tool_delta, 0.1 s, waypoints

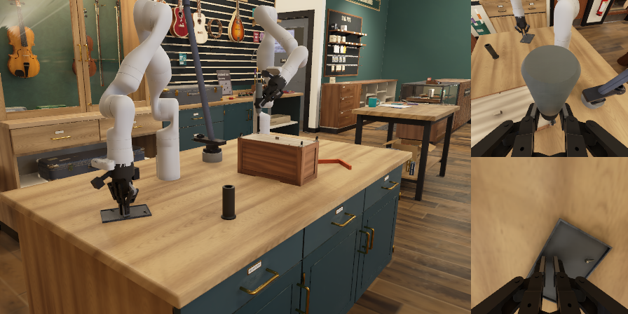R -342 430 1072, 0 100 -1, -78 1 62, 10. L 115 164 1677, -62 65 -43, -58 0 82, 30. Camera 464, 0 24 97, 100 -1 0

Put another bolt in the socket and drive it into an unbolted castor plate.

R490507502500500500499 L501500500501499501470
